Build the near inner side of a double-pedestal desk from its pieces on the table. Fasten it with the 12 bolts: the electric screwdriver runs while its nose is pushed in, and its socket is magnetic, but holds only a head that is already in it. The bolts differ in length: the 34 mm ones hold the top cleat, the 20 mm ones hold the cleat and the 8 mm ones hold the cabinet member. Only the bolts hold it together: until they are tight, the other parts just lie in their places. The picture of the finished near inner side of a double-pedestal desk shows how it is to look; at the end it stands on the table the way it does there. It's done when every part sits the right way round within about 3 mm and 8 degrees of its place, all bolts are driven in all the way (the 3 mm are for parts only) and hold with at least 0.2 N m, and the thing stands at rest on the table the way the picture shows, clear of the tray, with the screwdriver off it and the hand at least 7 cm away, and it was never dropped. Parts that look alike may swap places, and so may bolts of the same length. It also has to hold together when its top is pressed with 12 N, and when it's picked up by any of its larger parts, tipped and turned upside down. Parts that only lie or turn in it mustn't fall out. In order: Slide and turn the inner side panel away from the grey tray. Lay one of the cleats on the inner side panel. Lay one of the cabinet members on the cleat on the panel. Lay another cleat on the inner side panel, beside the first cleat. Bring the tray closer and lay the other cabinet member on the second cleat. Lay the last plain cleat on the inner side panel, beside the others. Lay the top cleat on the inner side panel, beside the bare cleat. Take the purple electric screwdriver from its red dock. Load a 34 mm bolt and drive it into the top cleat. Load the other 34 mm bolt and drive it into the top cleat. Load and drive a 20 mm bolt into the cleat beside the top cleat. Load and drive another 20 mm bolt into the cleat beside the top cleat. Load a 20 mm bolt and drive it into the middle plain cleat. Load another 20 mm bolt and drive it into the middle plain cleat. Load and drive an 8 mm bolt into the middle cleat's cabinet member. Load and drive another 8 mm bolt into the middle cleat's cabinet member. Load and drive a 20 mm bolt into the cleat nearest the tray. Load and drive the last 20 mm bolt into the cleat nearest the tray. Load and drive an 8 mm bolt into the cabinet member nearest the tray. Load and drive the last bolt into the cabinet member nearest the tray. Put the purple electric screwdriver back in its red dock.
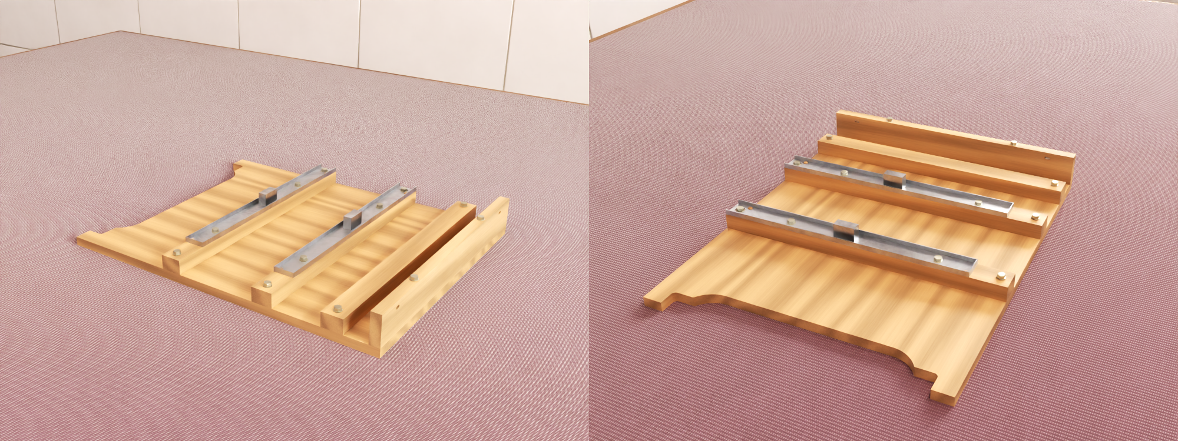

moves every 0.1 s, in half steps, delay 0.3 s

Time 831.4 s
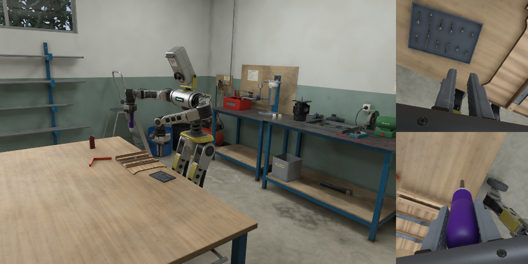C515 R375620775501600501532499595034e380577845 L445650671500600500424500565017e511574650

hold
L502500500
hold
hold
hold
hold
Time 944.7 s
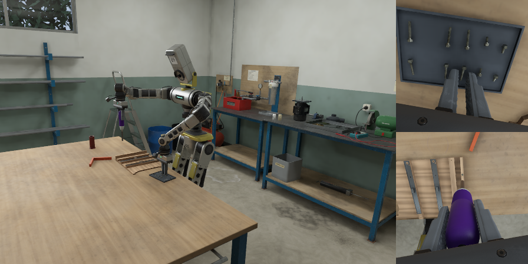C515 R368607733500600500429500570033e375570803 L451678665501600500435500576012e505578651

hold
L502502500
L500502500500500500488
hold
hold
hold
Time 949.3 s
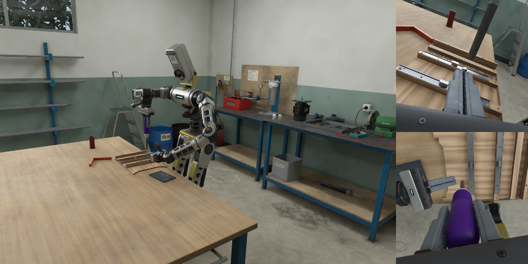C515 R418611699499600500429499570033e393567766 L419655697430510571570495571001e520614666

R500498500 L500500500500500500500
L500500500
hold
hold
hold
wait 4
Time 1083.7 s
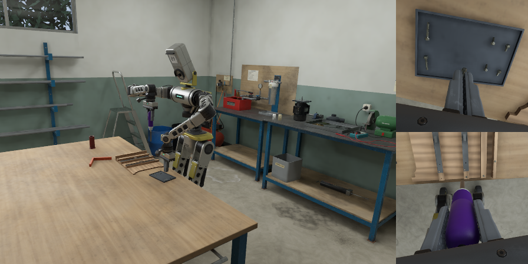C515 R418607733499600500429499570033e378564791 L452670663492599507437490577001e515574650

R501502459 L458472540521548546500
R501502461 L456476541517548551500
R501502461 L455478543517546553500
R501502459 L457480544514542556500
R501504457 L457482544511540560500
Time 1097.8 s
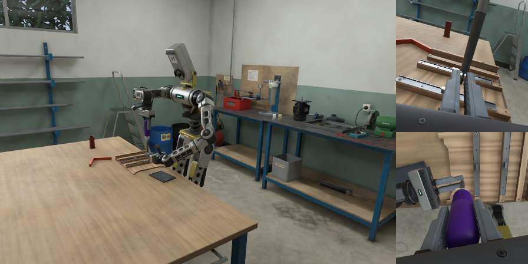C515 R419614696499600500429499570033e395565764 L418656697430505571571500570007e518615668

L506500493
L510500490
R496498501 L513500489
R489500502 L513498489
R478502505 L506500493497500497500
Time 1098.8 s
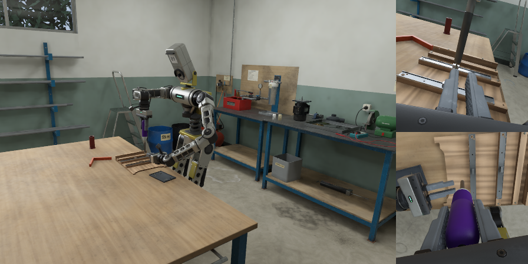C515 R412616698499600500429499570033e392566767 L419656696431510572572500569014e519613666

R431512517 L453510543481506483500
R430510519 L453512543479506483500
R430510519 L455510545479506483500
R429512517 L455510543478506481500
R433512514 L456510541477506483503
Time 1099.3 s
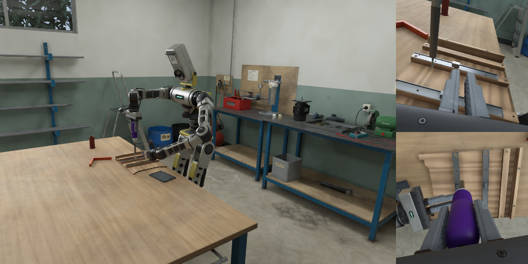C515 R393619702499600500429500570033e386568774 L408659707438531572576501565009e507610663

R442514514 L456510541479508483503
R452516512 L460512540481506483495
R463518510 L465512535485504486500
R476516507 L473514527488504489500
R487514503 L482516518490504492500
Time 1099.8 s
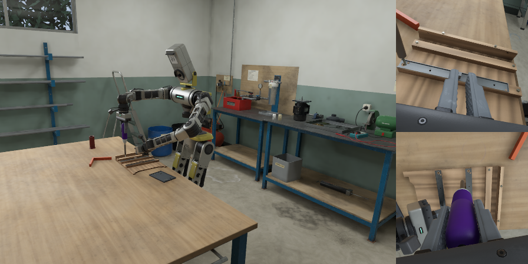C515 R378623706499600500429500570033e384570778 L398662717448551568580501560012e491603662

R496510501 L488516510
R500506500 L495516503
R500502500 L500518502
L500514502498500500500
L500510500
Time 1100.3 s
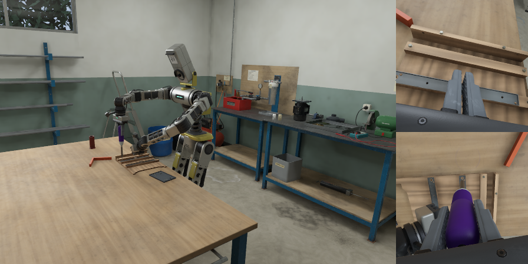C515 R373628707499600500429499570033e383572779 L392666722454561565581500558004e478599666

L502506500500500500500
L502504500
hold
hold
hold
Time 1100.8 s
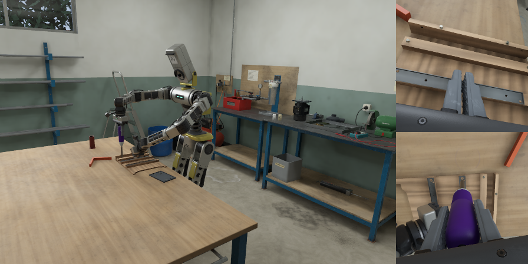C515 R373628707499600500429499570033e383572779 L392669723454561564581500558004e478601667

hold
L500500500
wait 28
R500502500
R498506500
R498508498
R498508498
R498506498
R500504500
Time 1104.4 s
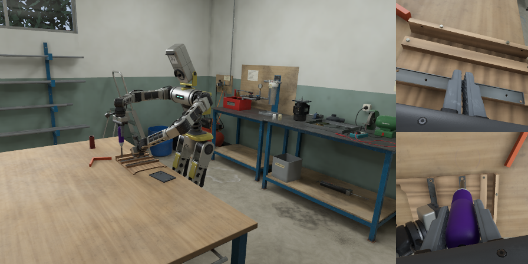C515 R373629707499600500429499570033e384573779 L392669722454561564581500558004e478601667

R500502500
R500502500
R500502500
R500504500
R500506500
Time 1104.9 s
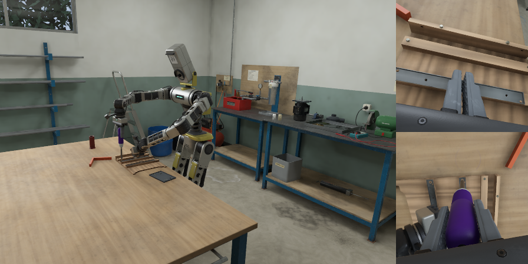C515 R373631706499600500429499570033e384574778 L392669722454561564581500558004e478601667

R502508500
R502508500
R500508500
R500508500
R500508500
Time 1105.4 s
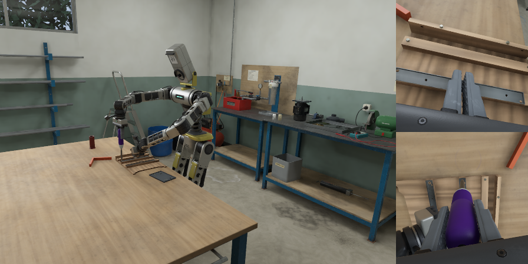C515 R373633706499600500429499570033e384575778 L392669722454561564581500558004e478601667

R500508500
R500498500
hold
hold
hold
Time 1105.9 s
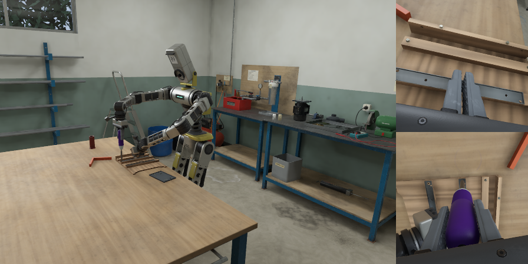C515 R373634706499600500429499570033e384575778 L392669722454561564581500558004e478601667

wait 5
R500500500
R500504500
R500510500
R500512500
R500512500
R500514500
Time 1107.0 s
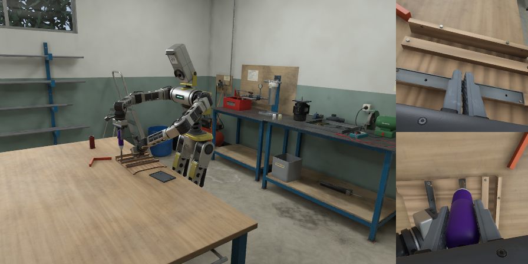C515 R373635706499600500429499570033e384576778 L392669722454561564581500558004e478601667

hold
R500512500
R500514500
hold
R500516500
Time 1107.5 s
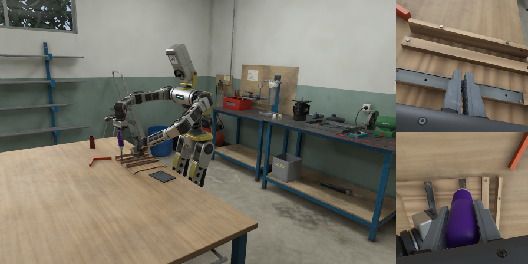C515 R373635706499600500429499570033e384576778 L392669723454561564581500558004e478601667

hold
hold
hold
R500516500
hold
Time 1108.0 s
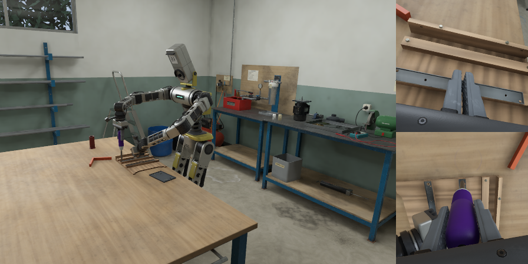C515 R373636706499600500429499570033e385576778 L392669723454561564581500558004e478601667

hold
hold
hold
hold
hold
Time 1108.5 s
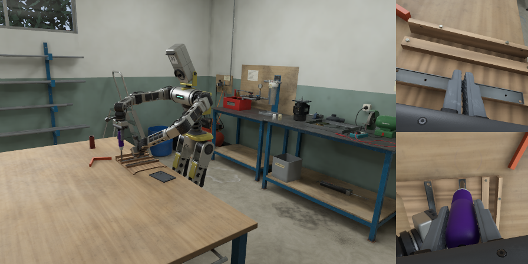C515 R373636706499600500429499570033e385576777 L392669723454561564581500558004e478601667

hold
hold
R500516500
hold
hold
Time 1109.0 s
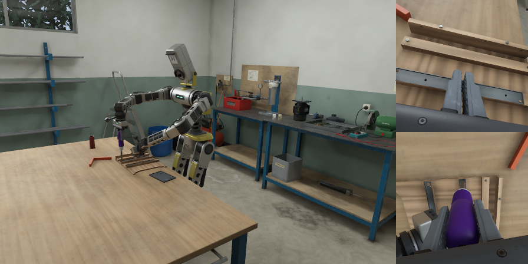C515 R373636706499600500429499570033e385576777 L392669723454561564581500558004e478601667

hold
hold
hold
R500516500
hold
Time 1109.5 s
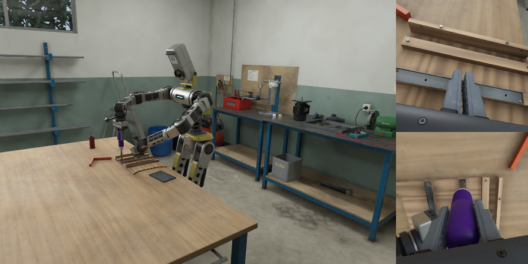C515 R373636706499600500429499570033e385576777 L392669723454561564581500558004e478601667

hold
hold
R500514500
hold
hold
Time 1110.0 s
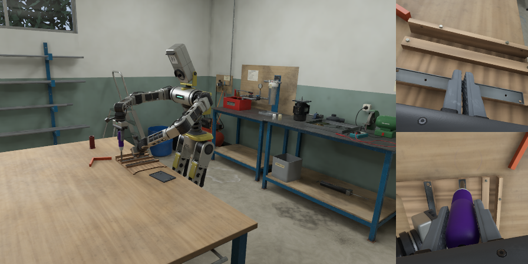C515 R373636706499600500429499570033e385576777 L392669723454561564581500558004e478601667

hold
R500514500
hold
R500516500
hold
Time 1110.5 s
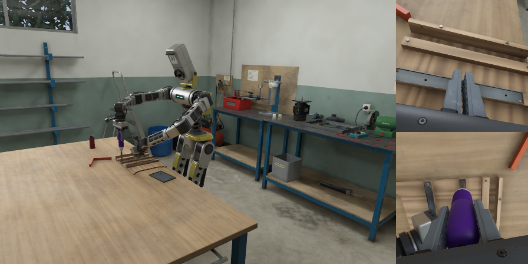C515 R373637706499600500429499570033e385577777 L392669723454561564581500558004e478601667

hold
hold
hold
hold
hold
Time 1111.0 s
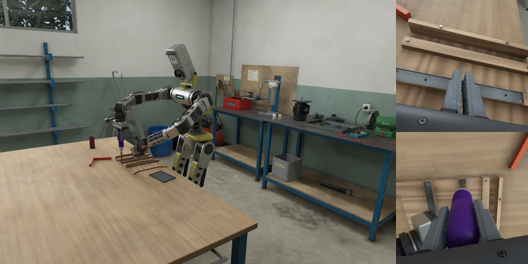C515 R373637706499600500429499570033e385577777 L392669723454561564581500558004e478601667

R500516500
hold
hold
R500516500
hold
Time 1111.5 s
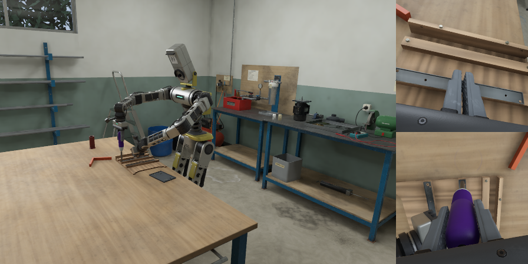C515 R373637706499600500429499570033e385577777 L392669723454561564581500558004e478601667

R500518500
hold
hold
hold
hold
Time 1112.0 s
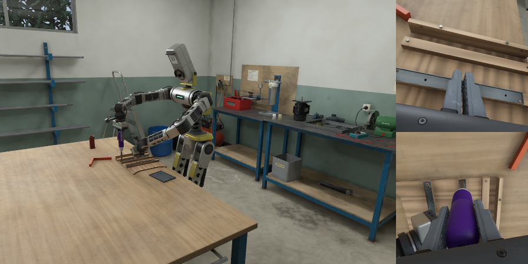C515 R373637706499600500429499570033e385577777 L392669723454561564581500558004e478601667

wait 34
L498504500
R500516500 L498506500
R500514500 L498508500
R500510500
R500506500 L500506500
R500500500
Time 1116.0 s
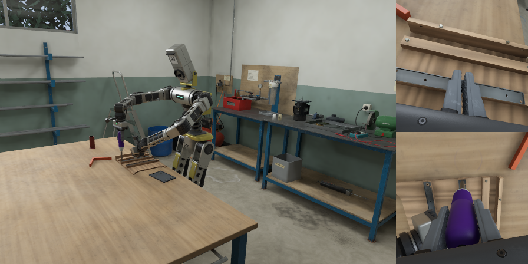C515 R373637706499600500429499570033e385577777 L392669723454561564581500558004e478601667

R500496500 L502506498
R500494498
R500492498
R500484498
R500474500
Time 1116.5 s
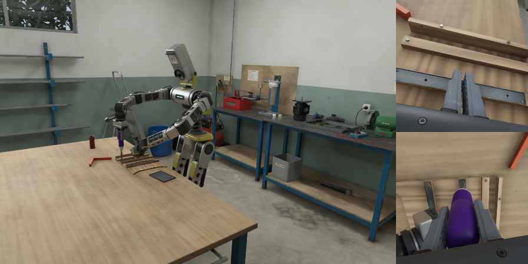C515 R373636706499600500429499570033e384576778 L392669723454561564581500558004e478602668

R498466502 L502502500
R498460502 L502496500
R500450500 L506486493496502501500
R502444498 L513470480489508502500
R502442500 L525462463479516503500
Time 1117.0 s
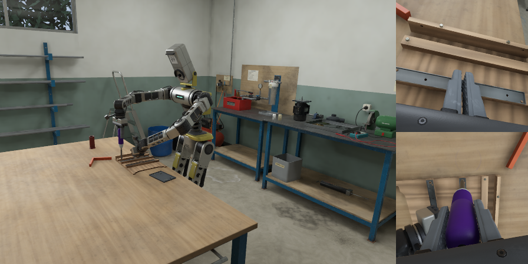C515 R372629706499600500429500570033e384573778 L392669723454561564581500558004e478601667

R500444500 L541466437464524506500
R500444500 L553476420456534506505
R502446500 L559486411452540506500
R500452500 L561494409452542504500e526440475
R500466502 L564502408452544502500
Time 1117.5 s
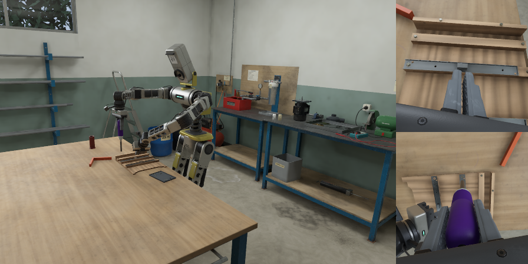C515 R373615706499600500429499570033e384566778 L400661710462574555590516541008e482586659

R500478500 L564506406455548500503
L565510404456550496500
R500496500 L563512403459550493500
L561518403459552489500e513476495
L559526403462552487500
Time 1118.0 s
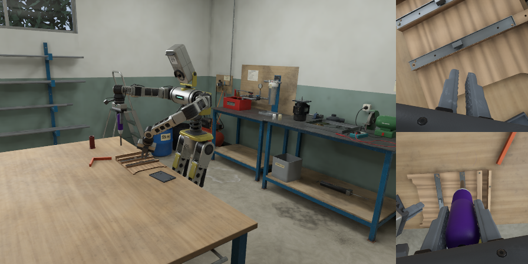C515 R373607706499600500429499570033e385562777 L415661688476591534597526497011e488576654

L556532408466550486500
L550538425472542488500
L537542447480530489500
L522538468487518493500e500526502
L509528488
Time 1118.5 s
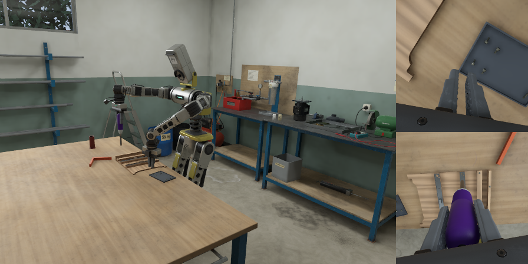C515 R373607706499600500429499570033e385562777 L432669661497600506583506445011e493572653

L503518497
hold
hold
hold
hold
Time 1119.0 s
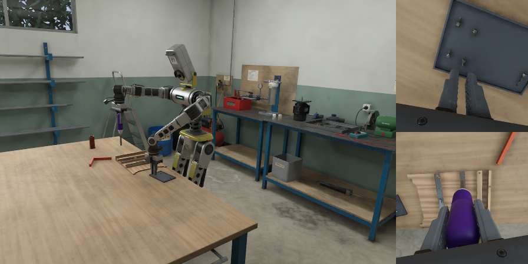C515 R373607706499600500429499570033e385562777 L435675657500600500579500438011e493576653

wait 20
L502500500500502500500
L503502503
L505506507500504500500
L508508512500508500500
L508510512500510500500
L506512508500506500500
L505510505500504500500
